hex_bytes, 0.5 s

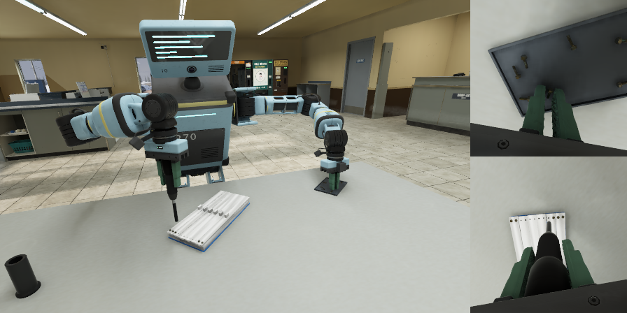R -195 270 595, 0 100 -2, -93 0 36, 34. L 403 456 886, 2 100 -10, 93 2 36, 10. Base. Camera 474, -1 32 95, 100 4 0

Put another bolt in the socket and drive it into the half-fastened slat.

800800800800800800FF77B17FE7C97F5921801E80800800800
